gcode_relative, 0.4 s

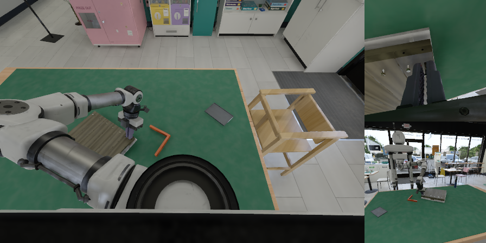R 556 269 65, -41 26 -87, -50 -87 -2, 6. Base. Camera 239 0 701, 54 0 -84, 1 -100 0

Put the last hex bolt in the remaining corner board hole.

G91 G1 X-0.1 Y-1.7 Z-0.1 A0.0 B0.0 C0.0 S0.0
